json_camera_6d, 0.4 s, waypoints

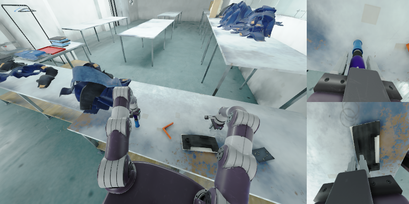R 479 223 840, 0 69 72, -9 72 -69, 13. L -164 145 957, 1 70 71, 95 22 -22, 58. Base. Camera 927, 0 -70 -71
{"right": {"position": [0.479, 0.223, 0.840], "rotation": [0.996, 0.062, -0.060, -0.086, 0.717, -0.692], "gripper": 0.013}, "left": {"position": [-0.164, 0.145, 0.957], "rotation": [0.310, -0.680, 0.664, 0.951, 0.217, -0.221], "gripper": 0.058}, "base": [0.000, 0.000, 0.000]}

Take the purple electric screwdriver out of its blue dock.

{"right": {"position": [0.478, 0.223, 0.840], "rotation": [0.996, 0.063, -0.059, -0.086, 0.717, -0.692], "gripper": 0.013}, "left": {"position": [-0.165, 0.145, 0.957], "rotation": [0.302, -0.681, 0.667, 0.953, 0.213, -0.214], "gripper": 0.000}, "base": [0.000, 0.000, 0.000]}
